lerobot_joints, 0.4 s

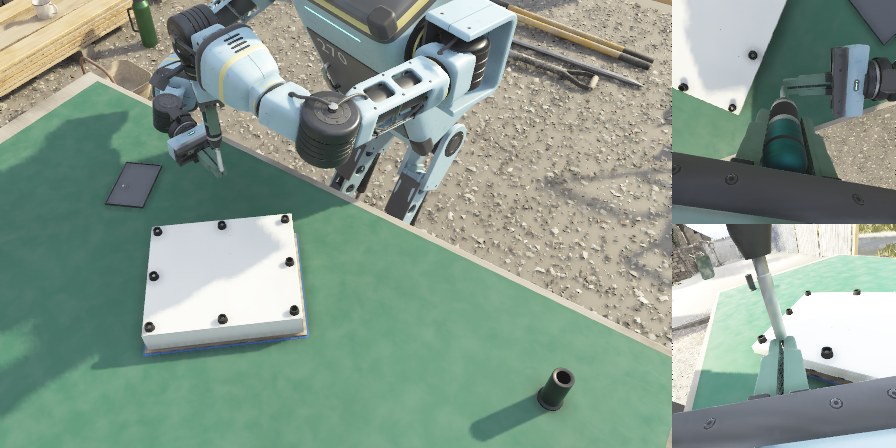R joints 56 43 -54 101 128 -45 98, 441 -51 905, 0 99 -16, 100 0 0, 3. L joints 115 6 -78 92 92 -102 66, 441 -39 1047, 0 -1 -100, -34 -94 1, 31. Torso joints 437. Base. Camera 863 829 1819, -43 -49 -76, -76 65 0
{"right_j1.pos": 55.8, "right_j2.pos": 42.6, "right_j3.pos": -53.6, "right_j4.pos": 101.4, "right_j5.pos": 128.1, "right_j6.pos": -45.2, "right_j7.pos": 98.3, "right_grip.pos": 2, "left_j1.pos": 115.0, "left_j2.pos": 6.3, "left_j3.pos": -77.9, "left_j4.pos": 91.7, "left_j5.pos": 92.0, "left_j6.pos": -101.9, "left_j7.pos": 65.9, "left_grip.pos": 28, "t1.pos": 437.4, "forward.pos": 0.0, "left.pos": 0.0, "turn_left.pos": 0.0}

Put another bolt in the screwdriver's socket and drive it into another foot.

{"right_j1.pos": 55.7, "right_j2.pos": 42.5, "right_j3.pos": -53.5, "right_j4.pos": 101.5, "right_j5.pos": 128.3, "right_j6.pos": -45.3, "right_j7.pos": 98.2, "right_grip.pos": 0, "left_j1.pos": 116.2, "left_j2.pos": 6.6, "left_j3.pos": -79.0, "left_j4.pos": 92.0, "left_j5.pos": 93.1, "left_j6.pos": -100.7, "left_j7.pos": 66.0, "left_grip.pos": 0, "t1.pos": 436.8, "forward.pos": 0.2, "left.pos": -0.2, "turn_left.pos": 0.0}
